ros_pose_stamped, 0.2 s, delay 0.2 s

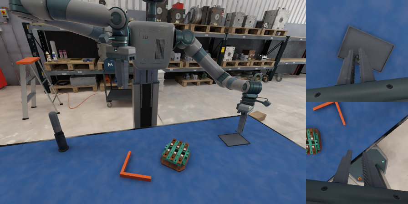R 456 -228 338, 0 0 -100, -77 -64 0, 24. L 563 432 58, 14 -7 -99, 46 -88 13, 11. Base. Camera 1069 -254 551, -86 24 -44, 25 97 4
right_pose: {position: {x: 0.4556, y: -0.2280, z: 0.3380}, orientation: {x: -0.906, y: 0.423, z: 0.002, w: 0.002}}
right_gripper: {position: 0.0243}
left_pose: {position: {x: 0.5634, y: 0.4317, z: 0.0583}, orientation: {x: 0.968, y: 0.239, z: 0.062, w: 0.052}}
left_gripper: {position: 0.0106}
base: {forward: 0.0000, left: 0.0000, turn_left: 0.000}

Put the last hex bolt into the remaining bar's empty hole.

right_pose: {position: {x: 0.4554, y: -0.2280, z: 0.3382}, orientation: {x: -0.906, y: 0.423, z: 0.002, w: 0.002}}
left_pose: {position: {x: 0.5679, y: 0.3221, z: 0.1024}, orientation: {x: 0.945, y: 0.028, z: 0.278, w: 0.172}}
left_gripper: {position: 0.0005}
base: {forward: 0.0000, left: 0.0001, turn_left: 0.000}
